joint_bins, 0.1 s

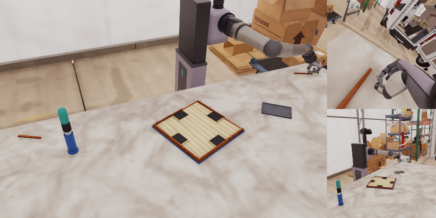R joints 74 83 92 97 -118 -44 52, 516 -400 22, 5 12 -99, 92 -40 0, 0, tips 15 34 90, 16 45 91, 6 37 57, -8 35 50. Torso joints 672. Base. Camera -855 -1491 914, 28 74 -61, 94 -35 0

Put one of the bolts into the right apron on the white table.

128 126 128 127 128 125 127 0 128 128 128 128 128 128 128 128 128 128 128 128 128 128 128 128
